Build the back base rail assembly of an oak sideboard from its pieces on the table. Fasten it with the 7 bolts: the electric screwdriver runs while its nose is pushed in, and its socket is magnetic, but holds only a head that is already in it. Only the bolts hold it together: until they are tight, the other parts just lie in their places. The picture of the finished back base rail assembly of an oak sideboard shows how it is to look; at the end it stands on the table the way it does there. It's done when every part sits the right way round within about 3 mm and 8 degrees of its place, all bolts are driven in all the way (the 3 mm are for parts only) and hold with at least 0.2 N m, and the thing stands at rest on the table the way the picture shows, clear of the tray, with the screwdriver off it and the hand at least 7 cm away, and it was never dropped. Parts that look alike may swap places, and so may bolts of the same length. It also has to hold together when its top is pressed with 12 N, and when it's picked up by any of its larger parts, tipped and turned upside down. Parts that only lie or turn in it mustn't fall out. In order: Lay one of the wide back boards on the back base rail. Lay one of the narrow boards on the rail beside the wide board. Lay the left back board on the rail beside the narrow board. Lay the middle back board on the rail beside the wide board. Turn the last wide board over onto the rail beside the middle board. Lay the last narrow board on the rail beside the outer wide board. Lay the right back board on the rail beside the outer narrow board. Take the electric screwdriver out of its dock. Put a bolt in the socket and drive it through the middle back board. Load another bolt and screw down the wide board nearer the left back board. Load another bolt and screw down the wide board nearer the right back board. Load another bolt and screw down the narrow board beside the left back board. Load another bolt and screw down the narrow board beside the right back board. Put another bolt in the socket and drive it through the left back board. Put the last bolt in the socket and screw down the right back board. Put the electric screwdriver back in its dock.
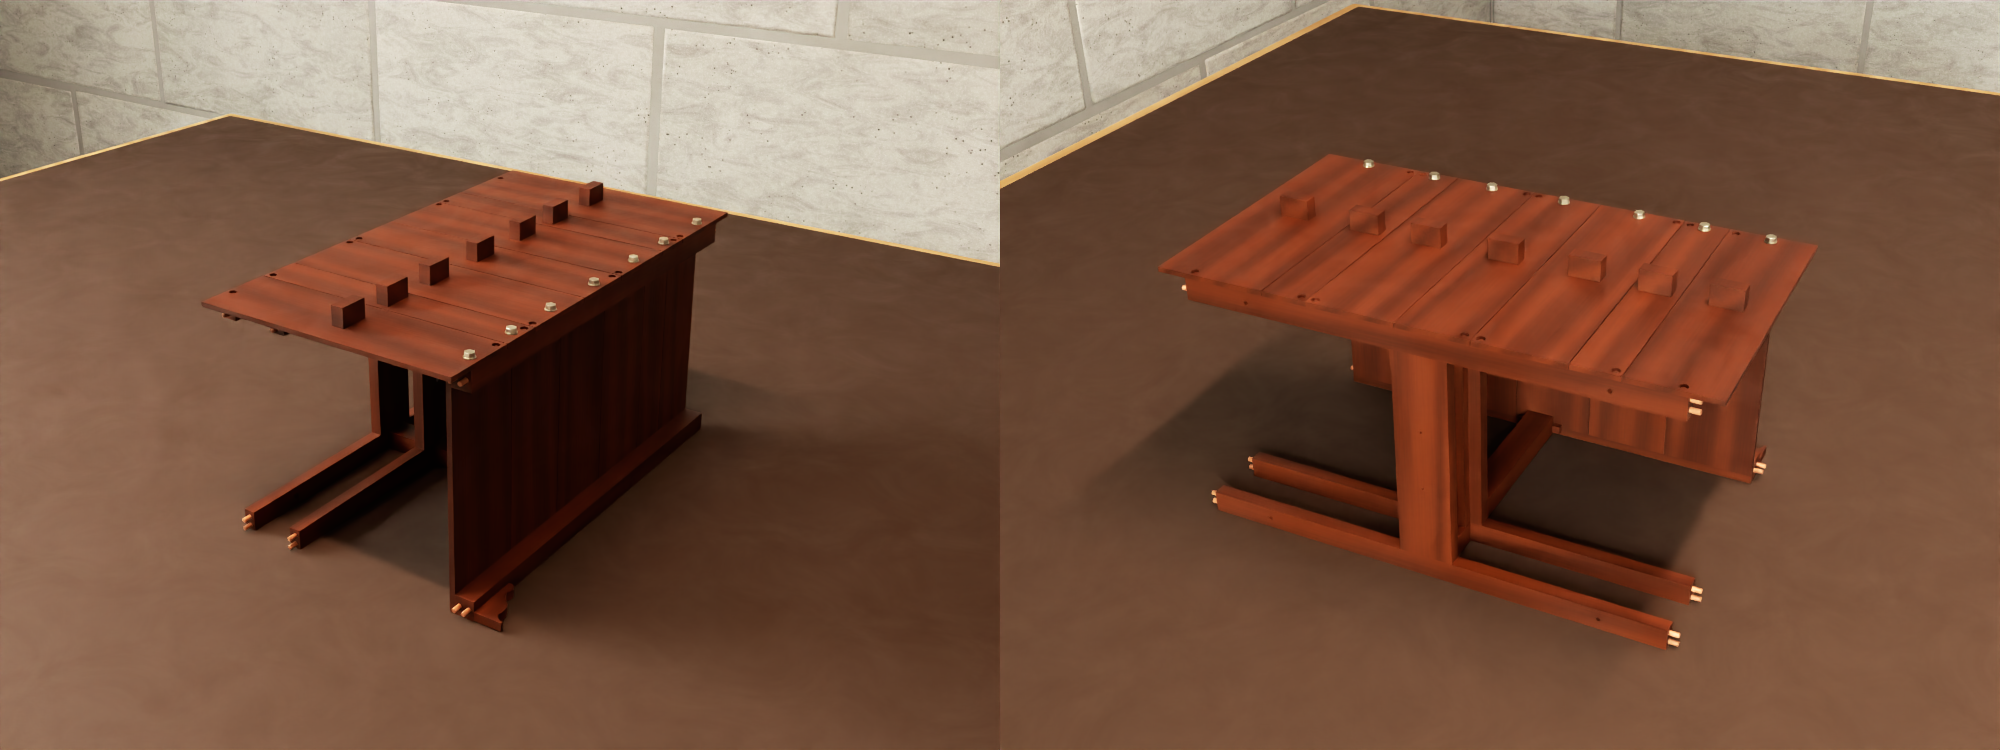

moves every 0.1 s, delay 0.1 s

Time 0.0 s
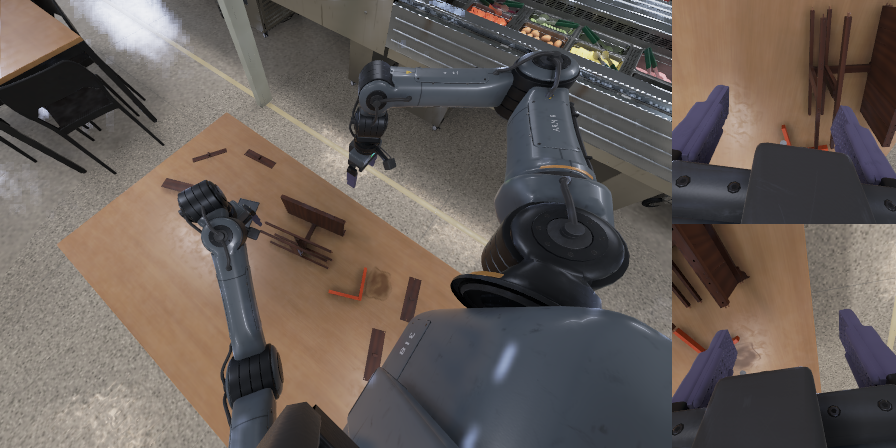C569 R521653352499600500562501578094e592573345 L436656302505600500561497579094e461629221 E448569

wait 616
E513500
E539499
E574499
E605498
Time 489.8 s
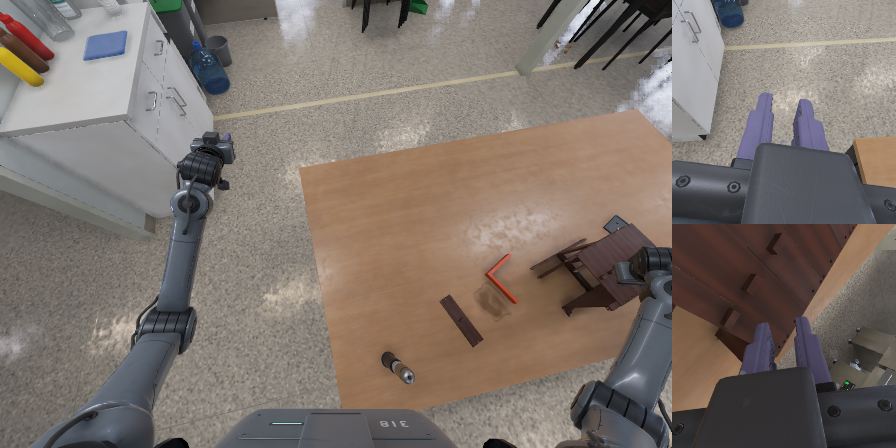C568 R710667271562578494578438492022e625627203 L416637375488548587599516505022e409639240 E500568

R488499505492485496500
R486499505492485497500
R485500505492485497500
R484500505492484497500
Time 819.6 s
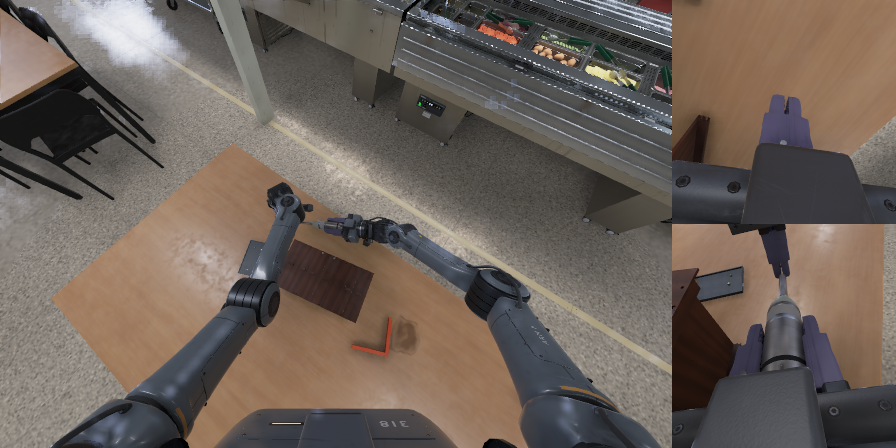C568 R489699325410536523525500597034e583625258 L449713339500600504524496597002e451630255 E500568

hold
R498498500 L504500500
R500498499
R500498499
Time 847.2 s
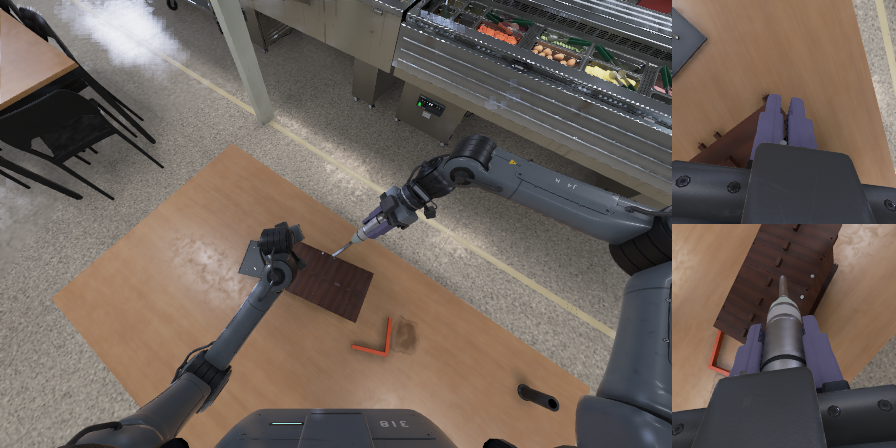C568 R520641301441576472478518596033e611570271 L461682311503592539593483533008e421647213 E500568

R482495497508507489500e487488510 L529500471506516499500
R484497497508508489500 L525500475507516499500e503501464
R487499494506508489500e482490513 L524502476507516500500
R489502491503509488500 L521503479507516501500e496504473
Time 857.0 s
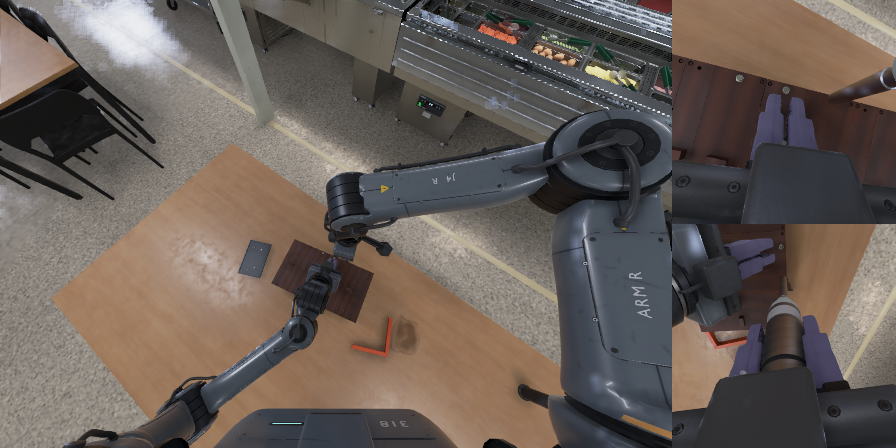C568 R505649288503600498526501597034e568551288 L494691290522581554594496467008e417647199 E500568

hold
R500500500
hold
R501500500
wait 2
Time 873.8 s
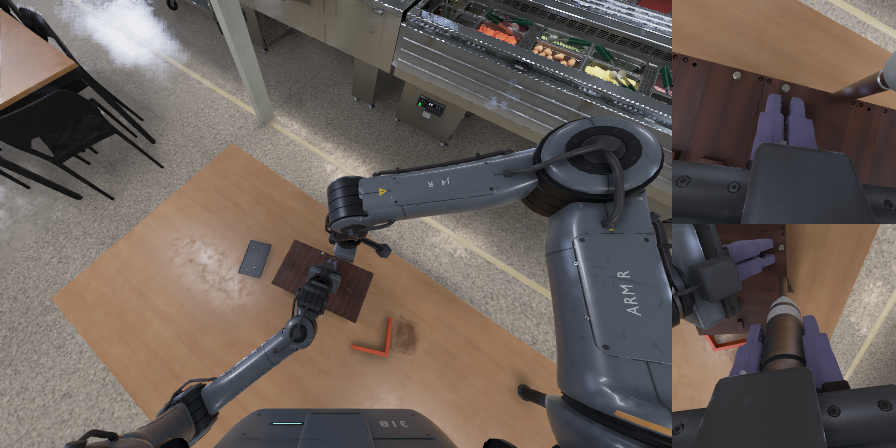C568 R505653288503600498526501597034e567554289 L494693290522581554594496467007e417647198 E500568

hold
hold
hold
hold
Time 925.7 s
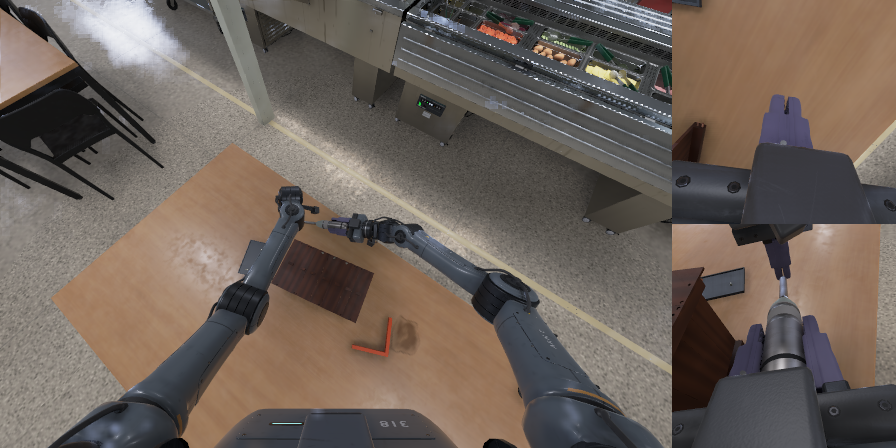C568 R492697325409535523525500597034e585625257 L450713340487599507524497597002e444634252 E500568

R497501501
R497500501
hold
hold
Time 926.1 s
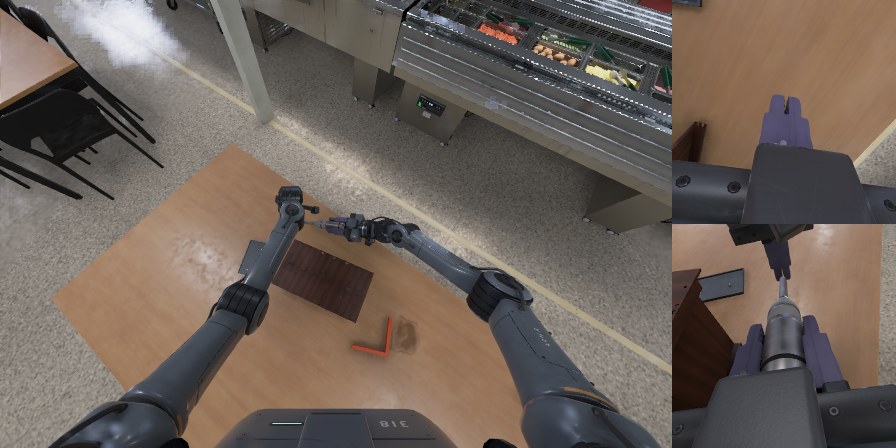C568 R491698325409535523525500597034e584626257 L450713340487599507524497597002e443634252 E500568

R499500501
hold
R498500500
hold
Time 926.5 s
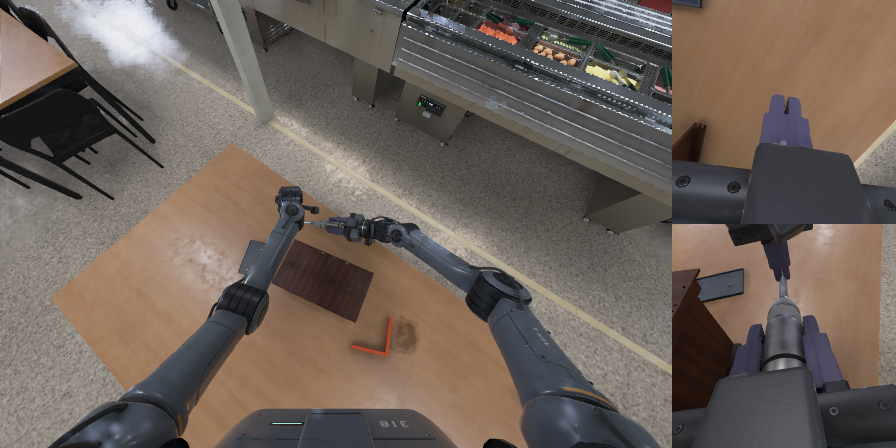C568 R491698325409535523525501597034e583626258 L449713340487599507524497597002e443634252 E500568

hold
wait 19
R499500501
hold
R499500500
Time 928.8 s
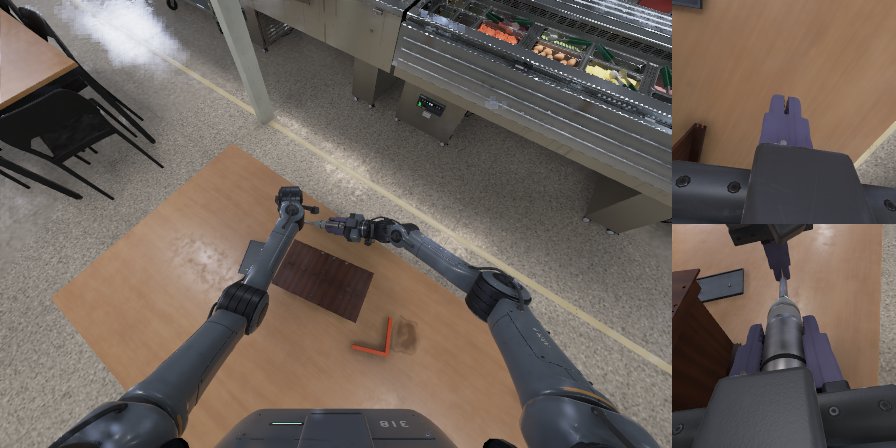C568 R491698325409535523525500597034e583626258 L449713340487599507524497597002e443634252 E500568

hold
R499501500
R500501500
L501499501
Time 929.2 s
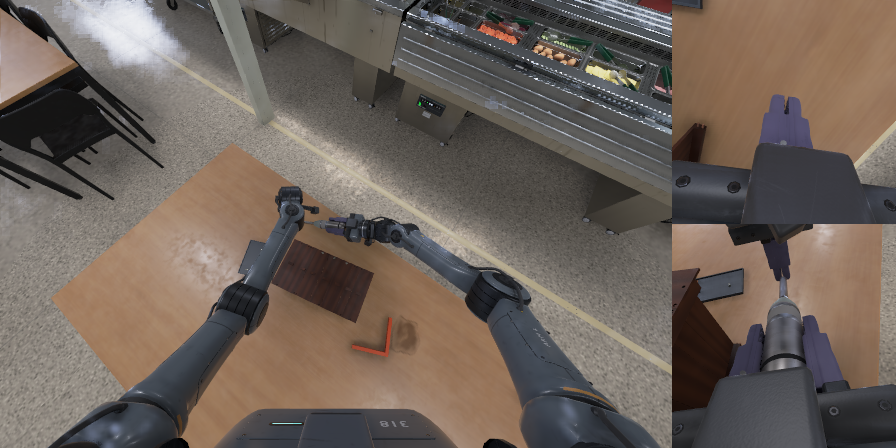C568 R491698325409535523525500597034e583626258 L450713340487599507524497597002e443634252 E500568

hold
R500500500
hold
hold
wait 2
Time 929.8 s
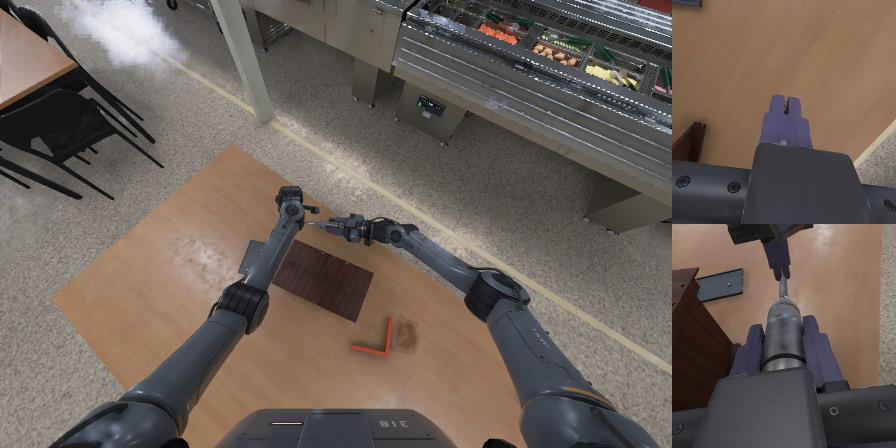C568 R491698325409535524525500597034e583626257 L450713340487599506524497597002e444634252 E500568

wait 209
L500500500500500500515
L500500500500500500507
hold
hold
hold
hold
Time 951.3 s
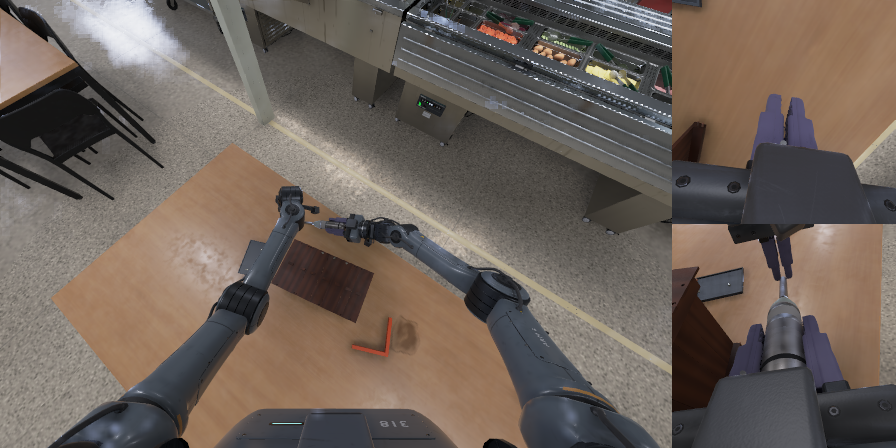C568 R491699325409535523525500597034e583626257 L450713340487599507524497597008e444634252 E500568

R501499500 L500499500
R503498499 L499495500
R507496498 L498490500
R512495498 L498489500
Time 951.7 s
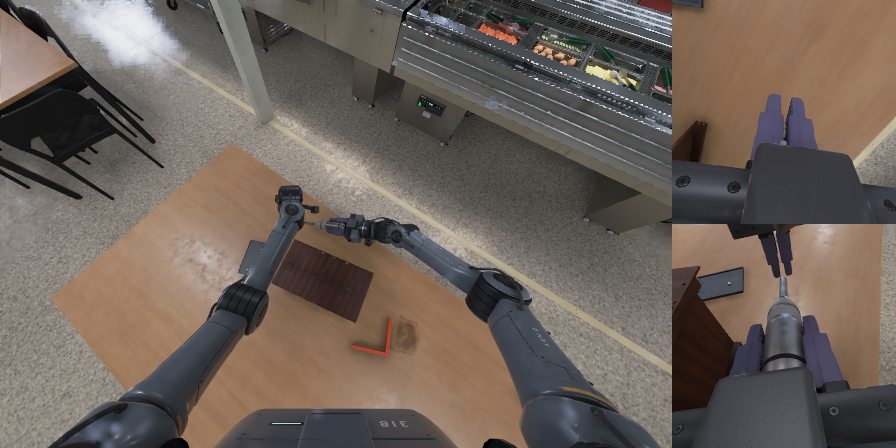C568 R491698325409535523525500597034e583626257 L450711340487599507524497597008e443634252 E500568

R514494497 L499490500
R512495497
R507495498
R504492497499498502500
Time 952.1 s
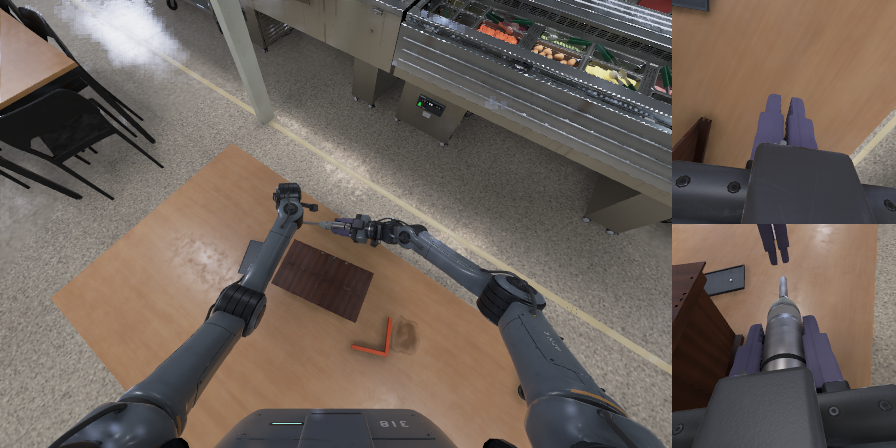C568 R497696324409535523525500597034e590625255 L449708340487599506524497597008e442635251 E500568

R504487494497497504500
R506478491495495505500
R507470486494492507500
R508462483492490509500
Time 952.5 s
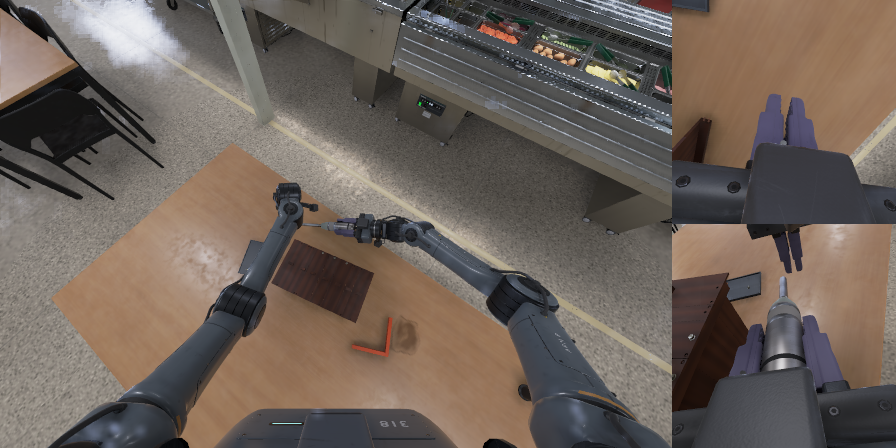C568 R500687319406530514517509598034e595621255 L449708340487599506524497597008e442635251 E500568

R508458480491489509500
R507454481491488507500e517479507
R505454485490487506500
R501457492491486503500
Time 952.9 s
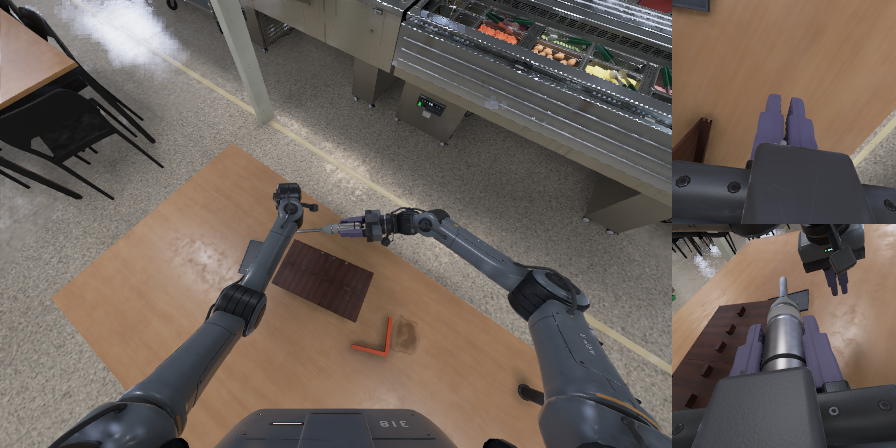C569 R503668312402520493498524597034e602613258 L449708340487599507524497597008e442634251 E500568

R495463498492486500500
R489470504493487496500
R485478508494488492500
R483484511495490488500
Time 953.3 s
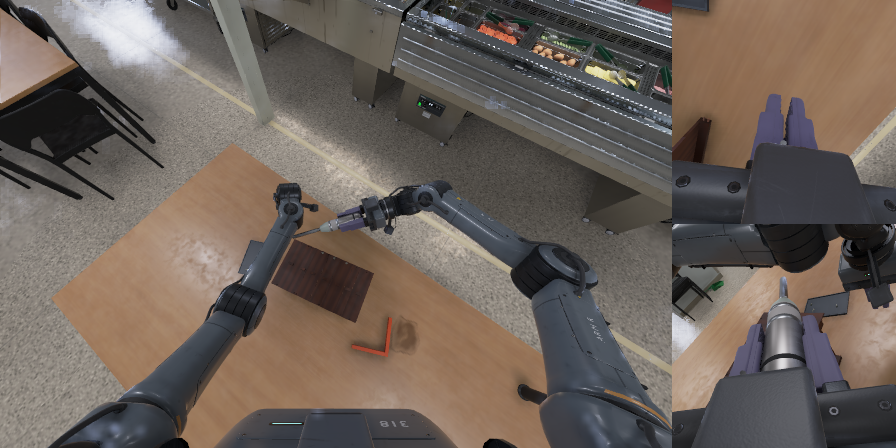C568 R501656312406523474483533593034e598606267 L449709340487599507524497597008e442635251 E500568

R482488512497492486500
R484490512499493486500
R487490510500493485500 L498499499500501499500
R489487507501494484500 L494497497501502499500
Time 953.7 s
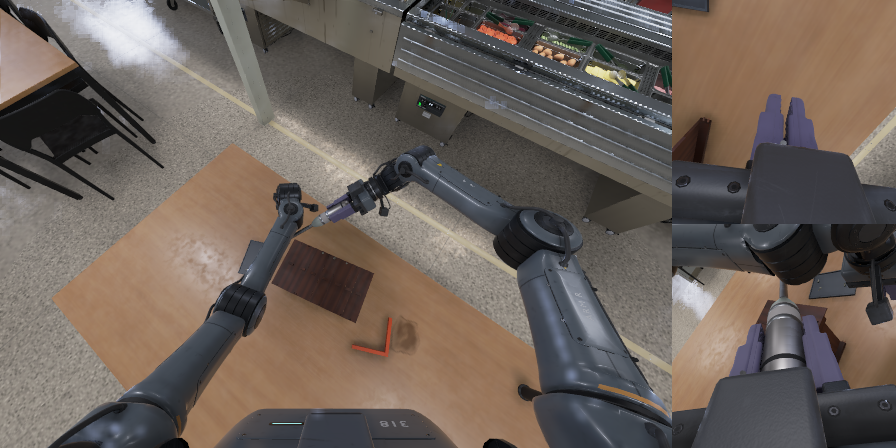C568 R493650318419543460479542588034e581590282 L449708340488599507525497597008e442635251 E500568

R490485504502494484500 L488494493502504499500
R494483499503495485500 L481491486504507499500
R498481493504495485500 L475487480505510499500
R502478486505495485500 L472485476506512500500
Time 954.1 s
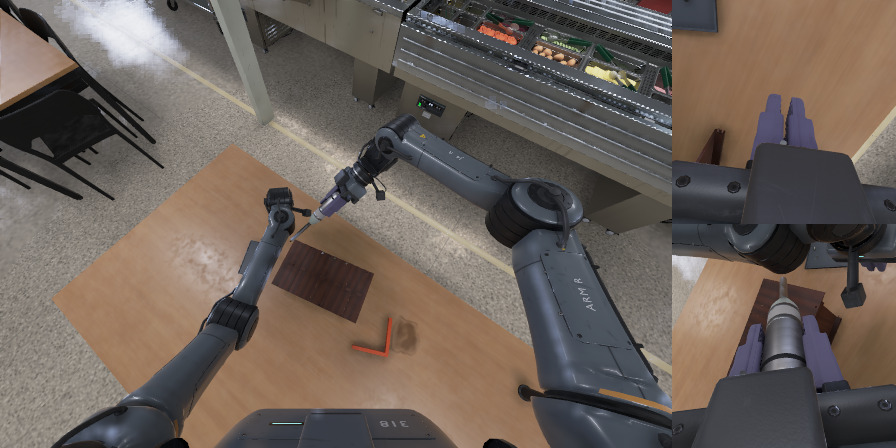C568 R490642318436564457482542589034e574577287 L441704334490599513535491593008e434642239 E500568

R504476482505496486500 L473484478508513502500
R508475477506497486500e513474499 L477485481509513505500
R510476473507497486500e516469498 L482486485510512506500e474507465
R508479472508499487500e514470497 L488487488510512507500
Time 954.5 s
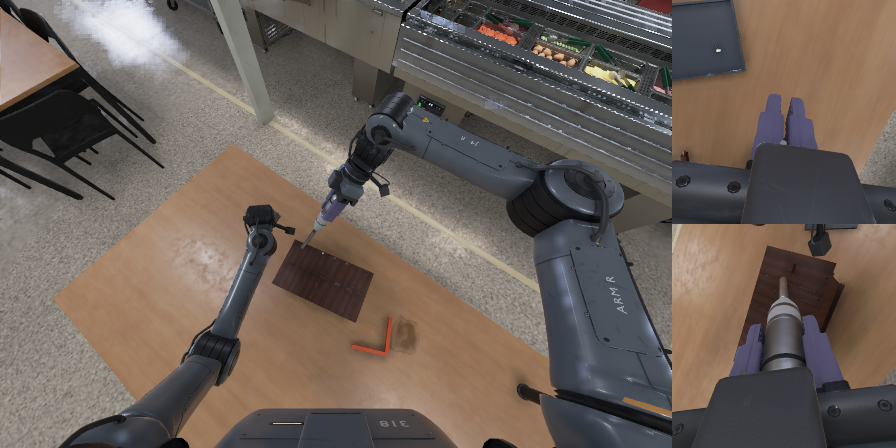C569 R492634309452578461486537592034e577570287 L432699326489596526550483585008e426646226 E500568

R505486473508501487500 L491488488509512508500e472504474
R498490479508503487500e495476500 L496488492509513508500
R494499485507505487500e485474502 L499490493509514507500e474502480
R488501493508506488500 L501487494509514506500
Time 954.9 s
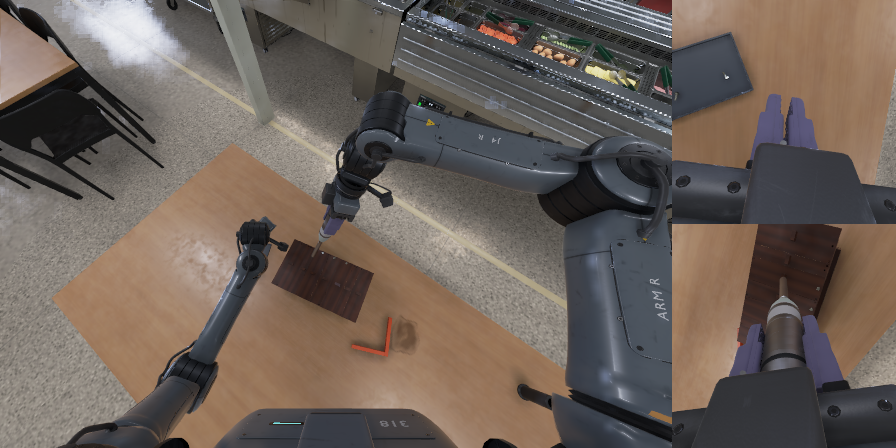C569 R492628298470592475497525597034e578555287 L430692321485589544570478568008e412646211 E500568

R485509497507507488500e467483504 L503489492508515506500
R482511502507508488500 L504488491507516506500
R481516506507509488500e455492503 L505489491507516505500
R480522507507509489500e451494500 L507490490507516504500
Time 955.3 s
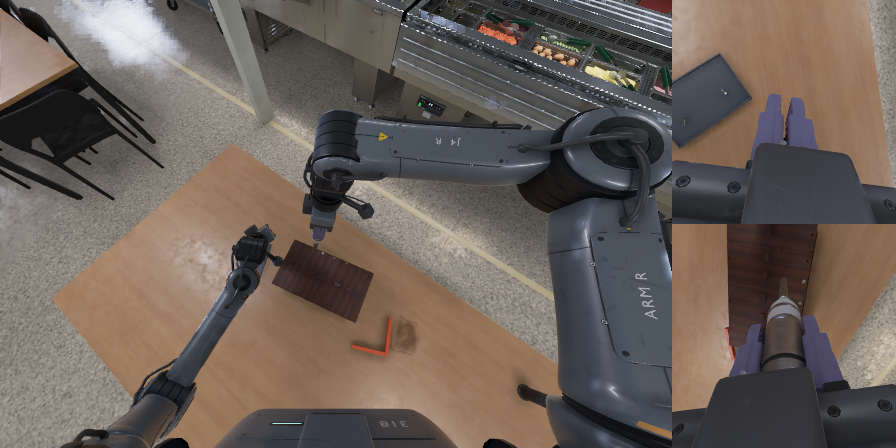C568 R485632298484598487511515598034e566551288 L431688318488583555584479550008e405644205 E500568

R481524508507509490500e450495497 L510491488506516504500
R484523508505507492500 L512492488505517504500
R487520508504505494500 L515493488505517504500
R493515504503503496500 L518494487504517503500
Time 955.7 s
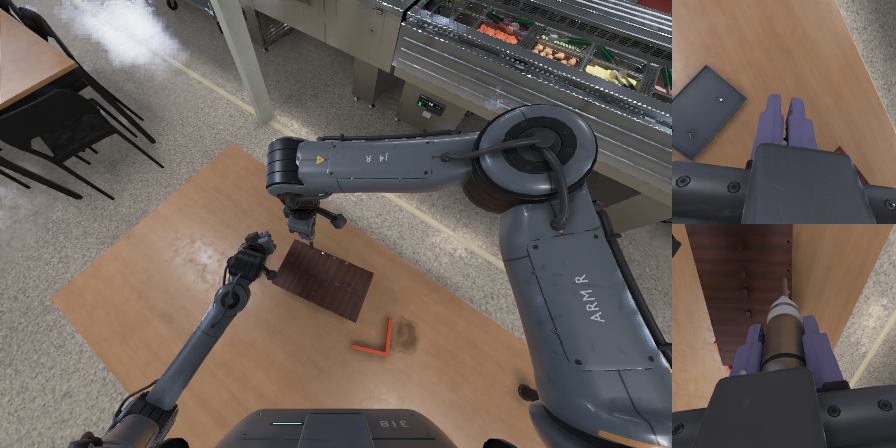C569 R476643301499600497525503597034e543550287 L437683312500576565596482522008e397640194 E500568

R497508501 L522496485503516504500
R499503501 L529499484501515505500
L535502483500514506500
L539506483498511506500
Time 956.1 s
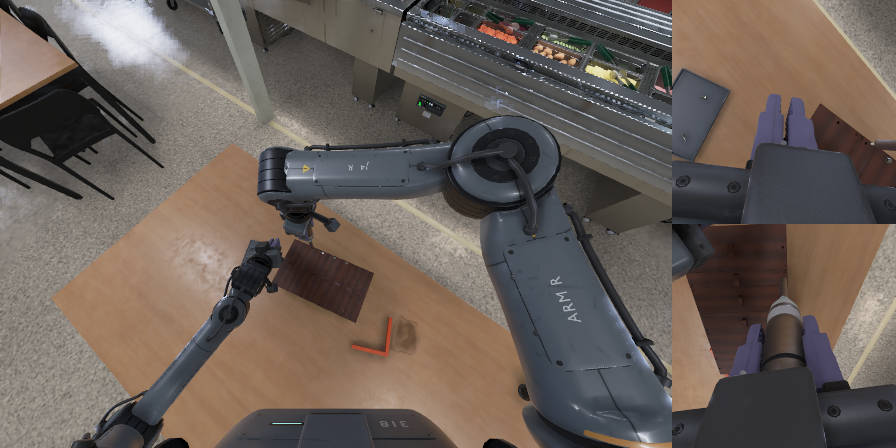C569 R475646301500600499526501597034e540552287 L449682305509575565599489499008e394638192 E500568

L538511484497508506500
L532515488496505505500
L522516493497503504500
L511514496
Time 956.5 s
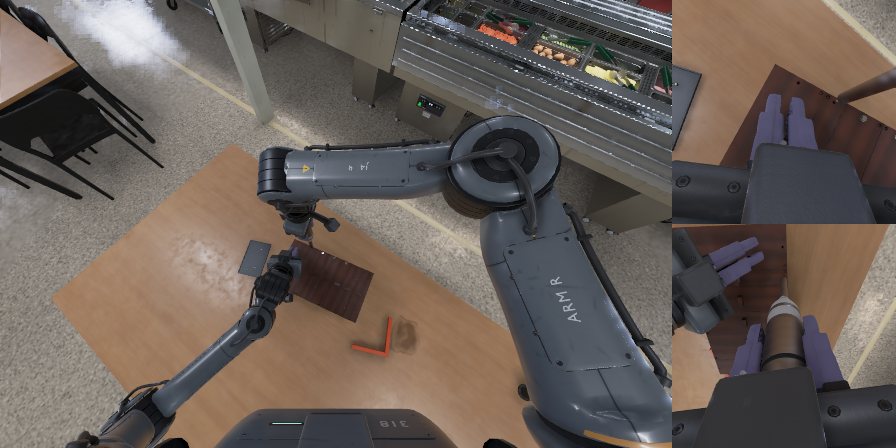C568 R475646301500600499526501597034e540552287 L462687299509579561599495491008e398640197 E500568

L503510497
L500505498499500500500
R500499500 L500501500
hold
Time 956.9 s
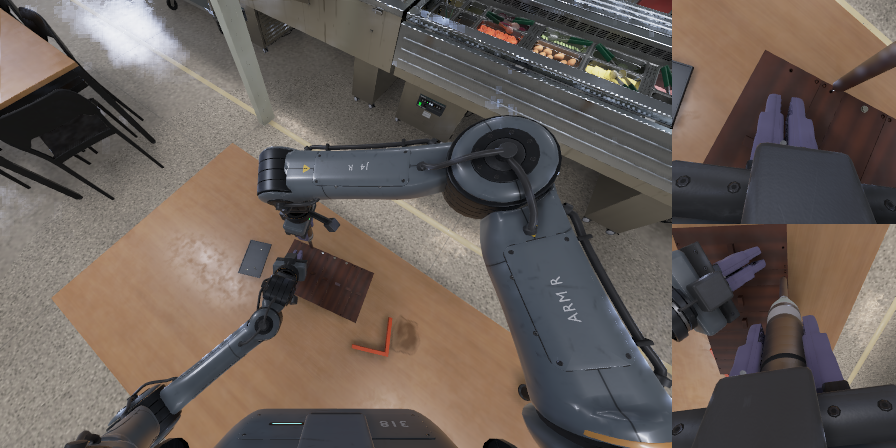C569 R475646301500600499525501597034e540552287 L464691298509580560599497490008e400641198 E500568

hold
hold
hold
hold
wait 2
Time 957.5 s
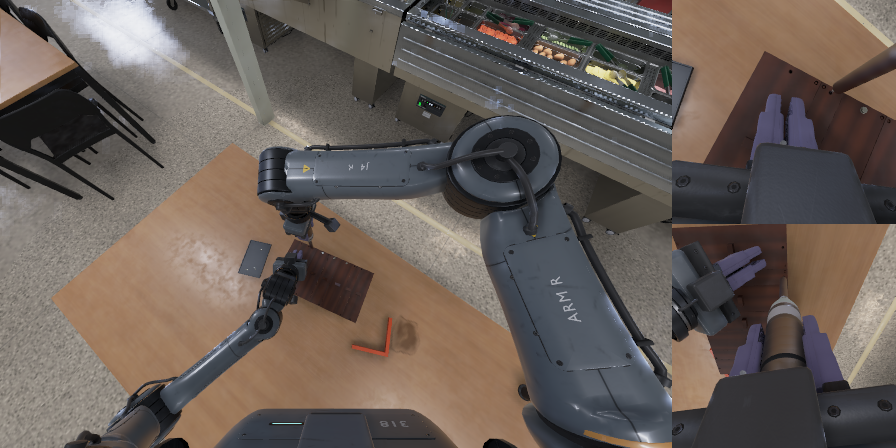C568 R475646301500600499525501597034e540552287 L464691298509580560599496490008e400641198 E500568

hold
hold
hold
hold
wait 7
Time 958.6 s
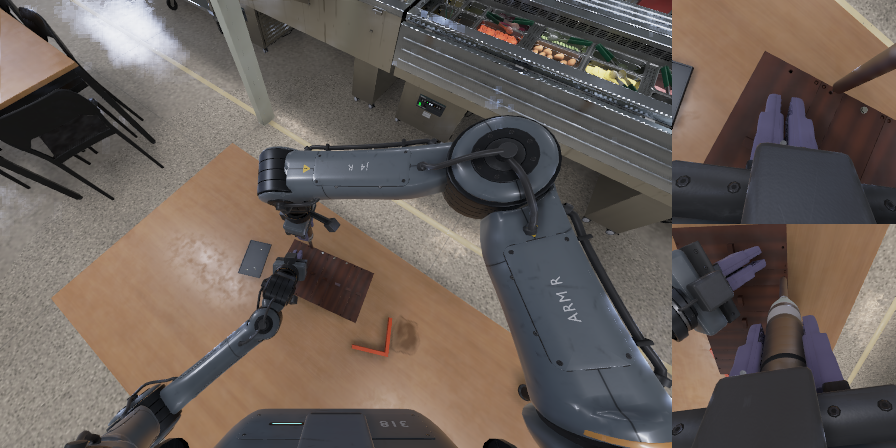C568 R475646301500600499525501597034e540552287 L464691298509580560599496490008e400641198 E500568

hold
hold
hold
hold
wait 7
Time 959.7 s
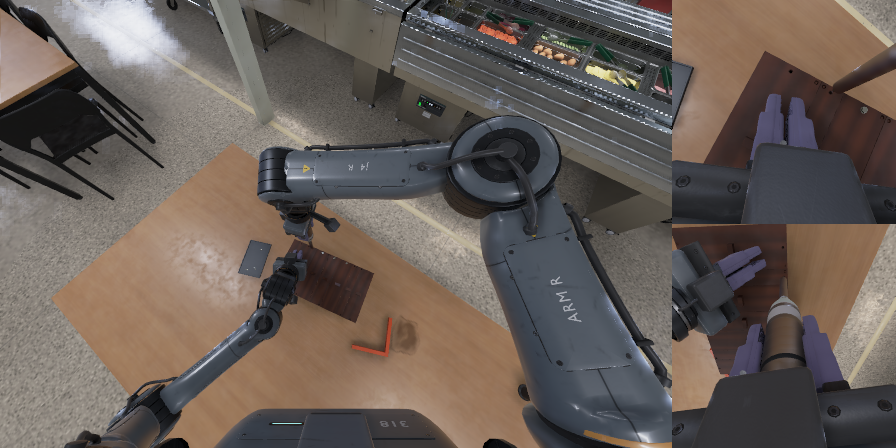C568 R475646301500600499525501597034e540552287 L464691298509580560599496490008e400641198 E500568

hold
hold
hold
hold
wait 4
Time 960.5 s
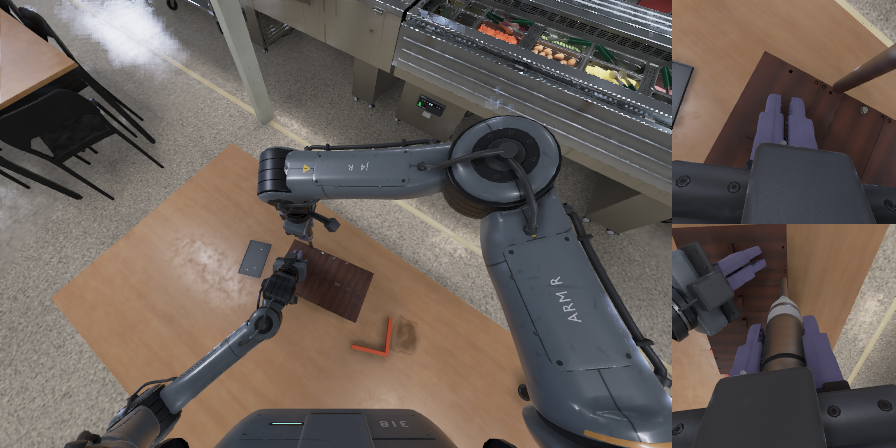C568 R475646301500600499525501597034e540552287 L464691298509580560599496490008e400641198 E500568

hold
hold
hold
hold
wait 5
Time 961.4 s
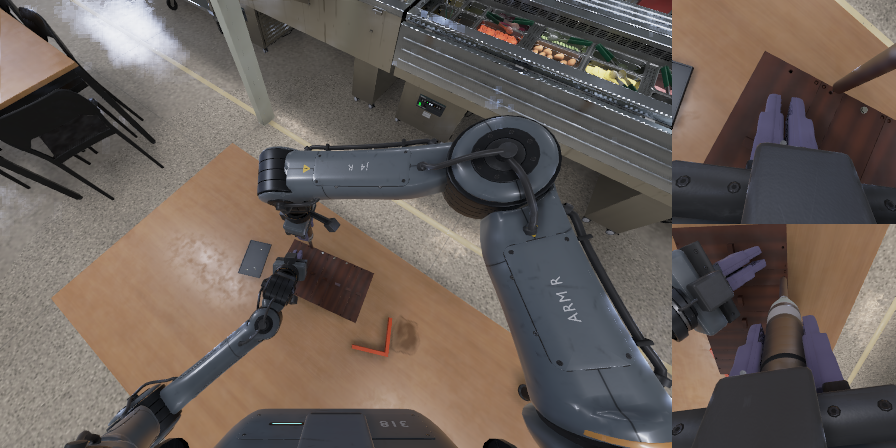C568 R475646301500600499525501597034e540552287 L464691298509580560599496490008e400641198 E500568

hold
hold
hold
hold
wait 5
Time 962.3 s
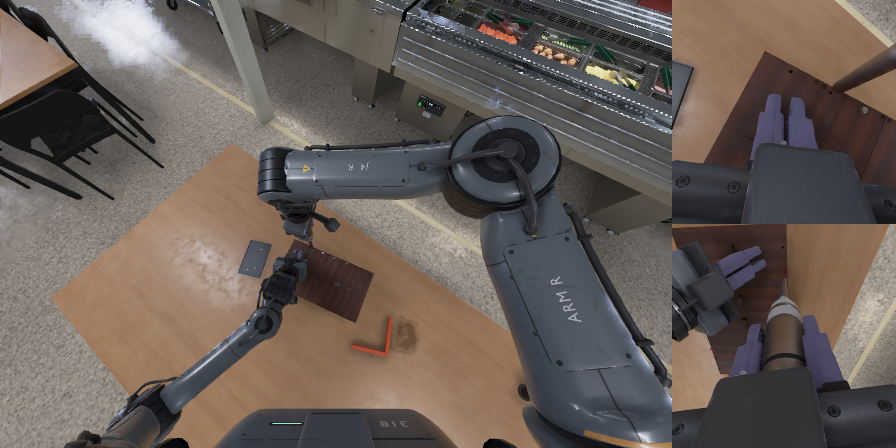C568 R475646301500600499525501597034e540552287 L464691298509580560599496490008e400641198 E500568

hold
hold
hold
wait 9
R500501500
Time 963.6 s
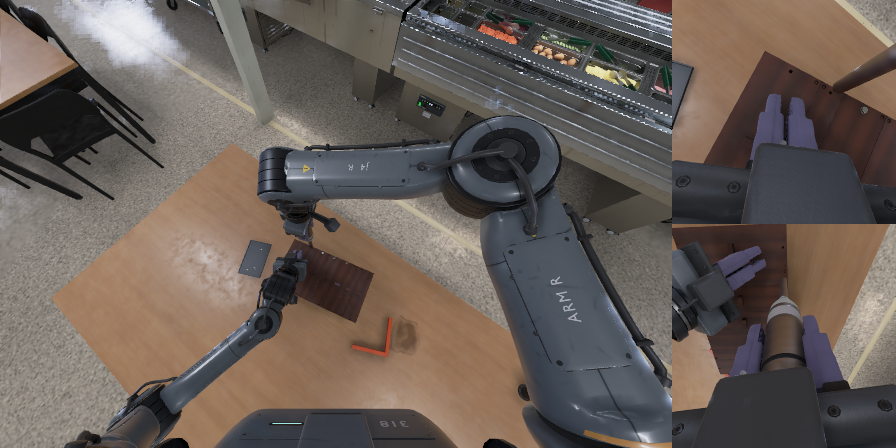C568 R475646301500600499525501597034e540552287 L464691298509580560599496490008e400641198 E500568

R500503500
R501505501
R502506501
R501505501
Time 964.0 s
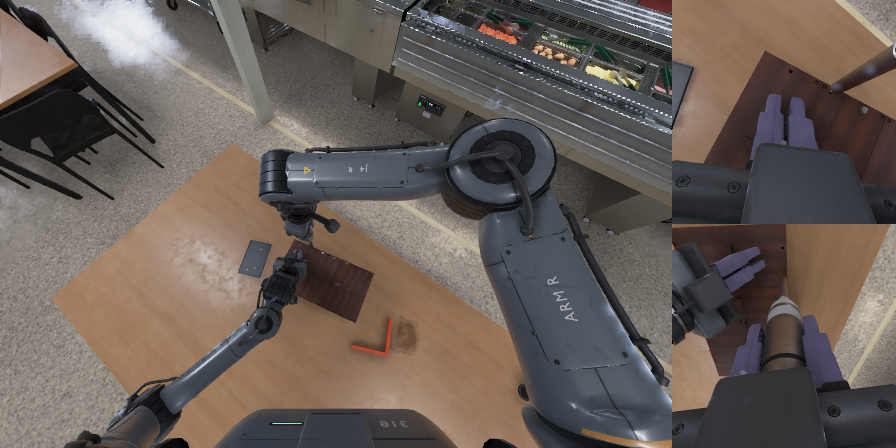C568 R475648301500600499525501597034e540553287 L464691298509580560599496490008e400641198 E500568

R500502501
R500500500
R500500500500501499500
R500499500
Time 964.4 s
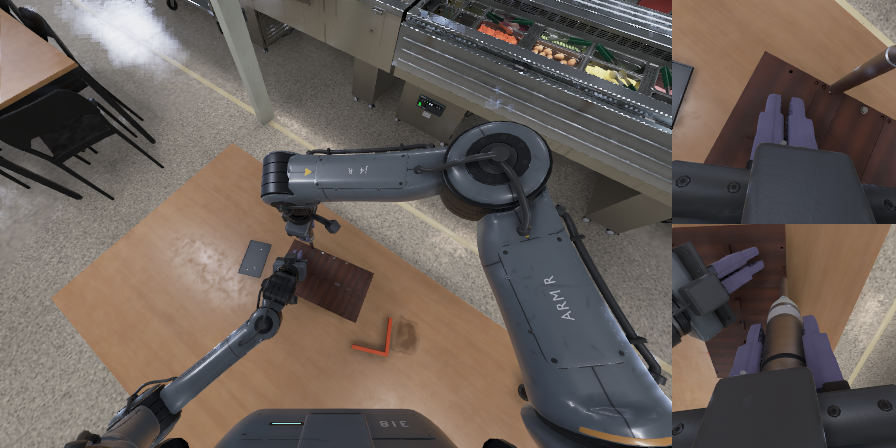C568 R476649301500600498526501597034e540554287 L464691298509580560599496490008e400641198 E500568

R500499500500500500500
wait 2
R500499500
hold
R500500500
hold
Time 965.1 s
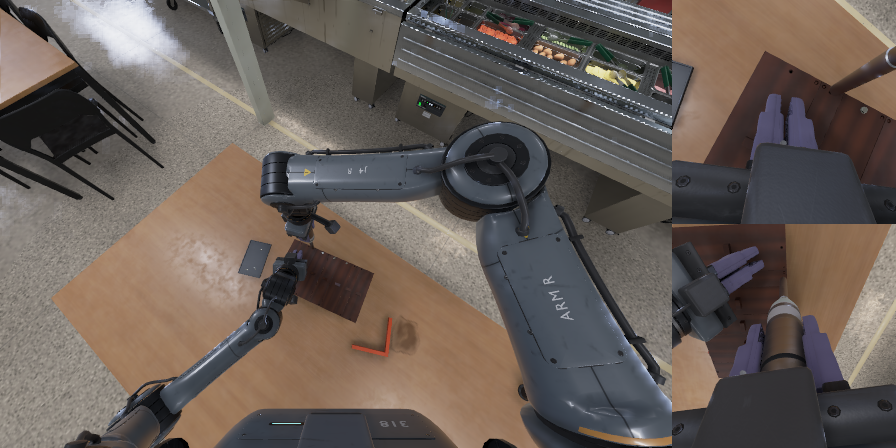C568 R476649301500600498526501597034e540554287 L464691298509580560599496490008e400641198 E500568

hold
R500500500
hold
hold
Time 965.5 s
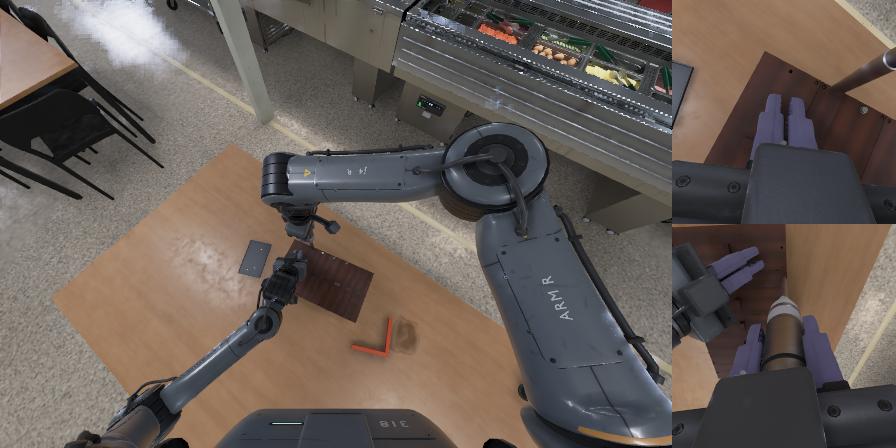C568 R476650301500600498526501597034e540555287 L464691298509580560599496490008e400641198 E500568

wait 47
L500501500
L500502501
L501504501
R499500500 L501504501
R500501500 L501503501
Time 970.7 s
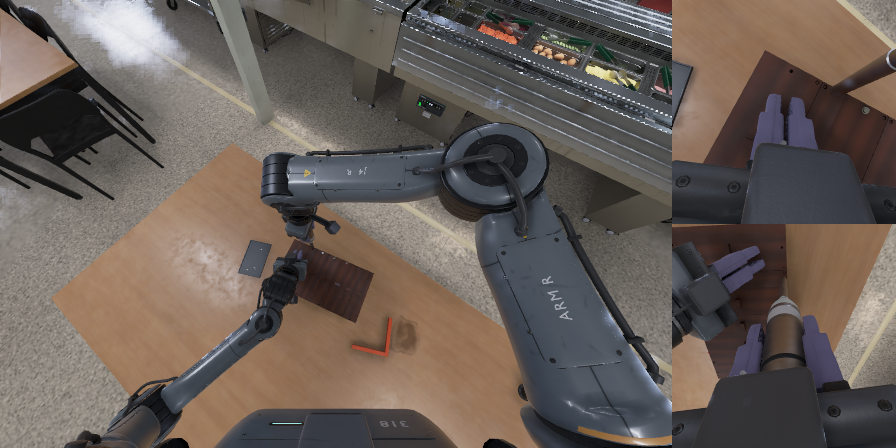C568 R476650301500600498526501597034e540555287 L464692299509580560599497490008e400642198 E500568

R500502500 L500503501
R500502501
R500502501
R500504501
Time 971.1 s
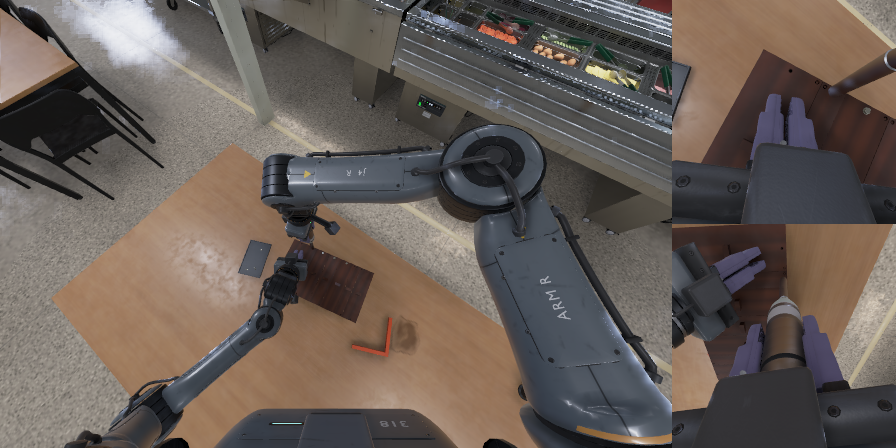C568 R475651301500600498526502597034e540555287 L464692299509580560599496490008e400642198 E500568

R501505500
hold
hold
R500503499
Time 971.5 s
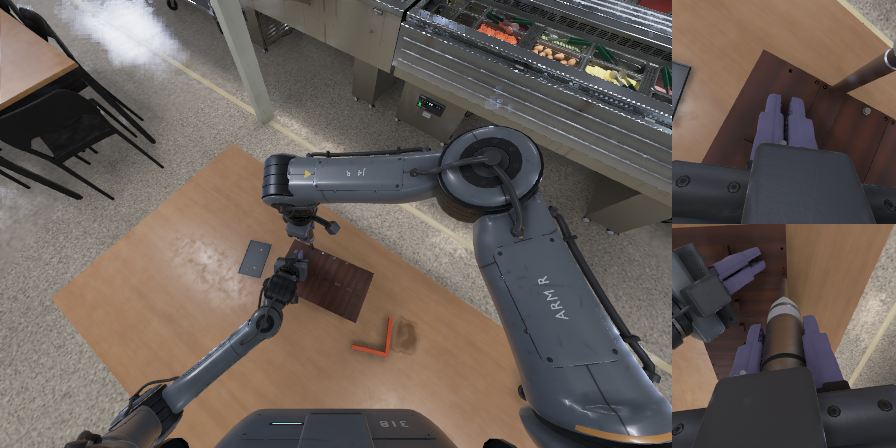C568 R476651301500600498526502597034e540556287 L464692299509580560599496490008e400642198 E500568

R500504499
hold
hold
hold
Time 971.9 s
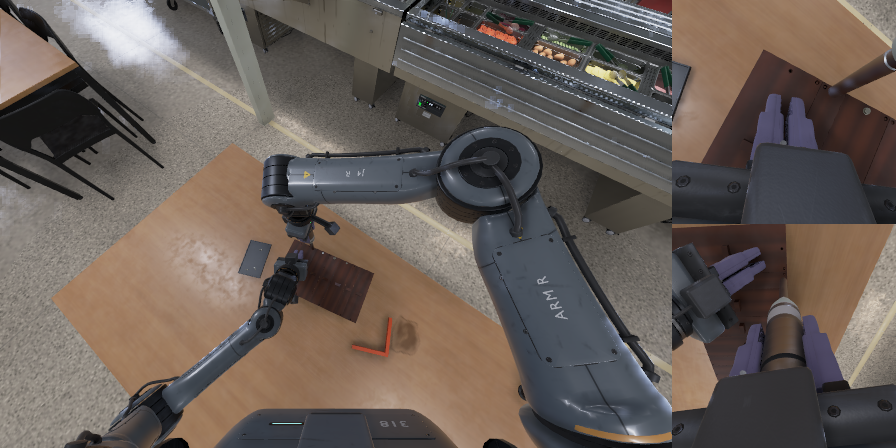C568 R475652301500600498526502597034e539556287 L464692299509580560599496490008e400642198 E500568

hold
hold
R501504500
hold
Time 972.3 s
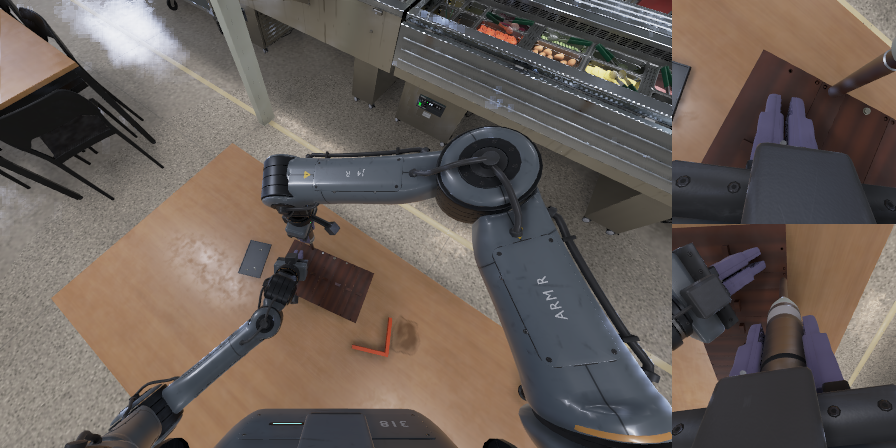C568 R475652301500600498526502597034e539556287 L464692299509580560599496490008e400642198 E500568

hold
R500503500
hold
R500503499
